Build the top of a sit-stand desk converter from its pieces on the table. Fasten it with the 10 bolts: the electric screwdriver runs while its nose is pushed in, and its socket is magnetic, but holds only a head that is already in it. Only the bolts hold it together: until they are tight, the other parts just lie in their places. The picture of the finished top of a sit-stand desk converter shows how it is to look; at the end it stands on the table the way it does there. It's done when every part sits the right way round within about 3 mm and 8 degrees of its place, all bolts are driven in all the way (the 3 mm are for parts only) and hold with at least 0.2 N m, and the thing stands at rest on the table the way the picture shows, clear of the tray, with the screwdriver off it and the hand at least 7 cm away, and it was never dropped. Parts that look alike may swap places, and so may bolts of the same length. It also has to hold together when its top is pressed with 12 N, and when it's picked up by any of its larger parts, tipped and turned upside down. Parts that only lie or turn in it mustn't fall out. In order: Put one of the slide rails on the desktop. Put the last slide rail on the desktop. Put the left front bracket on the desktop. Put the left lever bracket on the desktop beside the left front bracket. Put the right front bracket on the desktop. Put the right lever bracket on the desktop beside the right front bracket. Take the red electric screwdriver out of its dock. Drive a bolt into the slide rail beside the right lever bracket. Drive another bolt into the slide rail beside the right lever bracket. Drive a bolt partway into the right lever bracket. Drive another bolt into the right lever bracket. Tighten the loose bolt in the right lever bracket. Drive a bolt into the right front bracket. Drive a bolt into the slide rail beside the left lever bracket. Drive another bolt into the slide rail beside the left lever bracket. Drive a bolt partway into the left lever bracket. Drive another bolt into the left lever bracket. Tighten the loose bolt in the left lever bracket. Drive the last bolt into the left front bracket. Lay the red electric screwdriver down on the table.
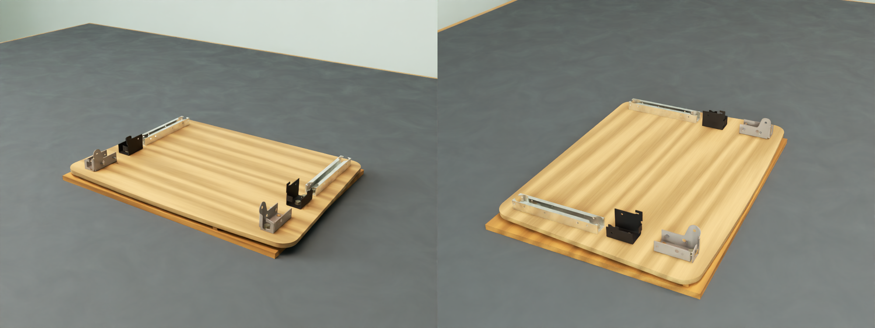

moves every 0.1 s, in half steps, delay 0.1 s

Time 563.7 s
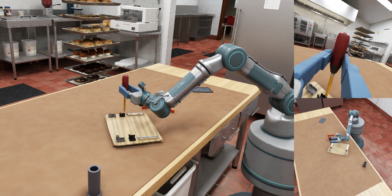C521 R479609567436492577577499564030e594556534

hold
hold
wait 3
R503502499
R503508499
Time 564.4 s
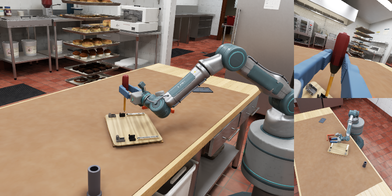C521 R479609567436492577577499564030e594556534

R503514499
R504514500
R502512501
R502510501
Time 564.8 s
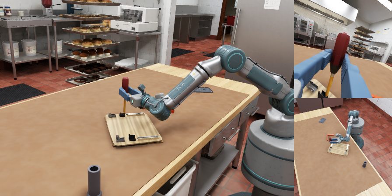C521 R479612567436492577577499564030e593558534

R502508501
R502504501
R502500501
R504500500
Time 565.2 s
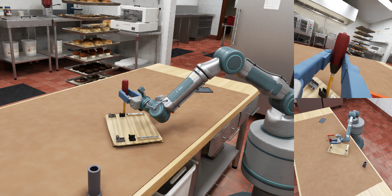C521 R478615567436492577577499564030e592559534

R504502500
R504504500
R502500501
hold
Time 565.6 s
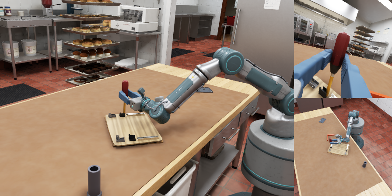C521 R479616567436492577577499564030e592560534

hold
R503498499
R505498498
hold
R504498500
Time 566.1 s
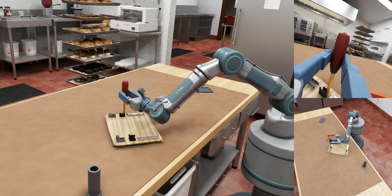C521 R479616567436492577577499564030e592560534

R503498502
hold
R502496501
hold
hold
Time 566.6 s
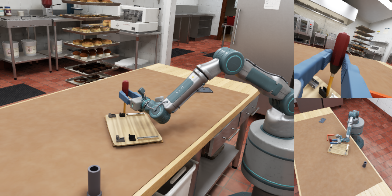C521 R479616567436492577577499564030e592560534

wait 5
R502500501
R503504502
R503508502
R502510501
R502510501
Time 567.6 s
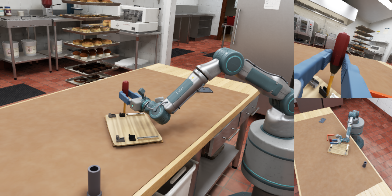C521 R479616567436492577577500564030e592560534

R502506501
R503504499500500500500
hold
hold
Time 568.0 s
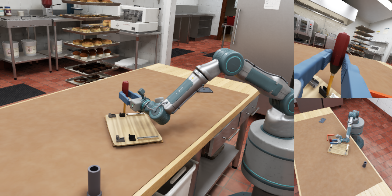C521 R479617567436492577577500564030e591561534

R503504502
hold
R502504501
hold
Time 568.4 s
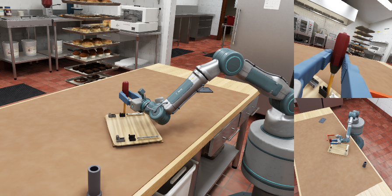C521 R479617567436492577577500564030e591561534

hold
hold
hold
hold
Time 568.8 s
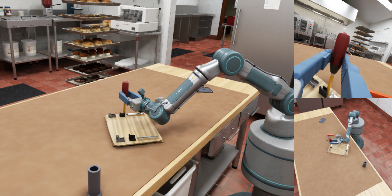C521 R479617567436492577577499564030e591561534

hold
hold
hold
hold
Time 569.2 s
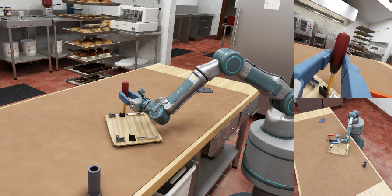C521 R479617567436492577577499564030e591561534

hold
hold
R503500499
R503496499499500502500
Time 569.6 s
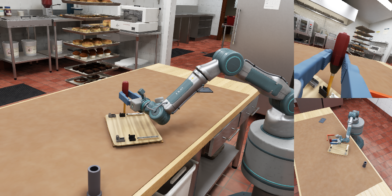C521 R479617567436492577577499564030e591561534

R507492492506500506500
R513490484514500512500
R515492494503500515500
R513494514486500513500
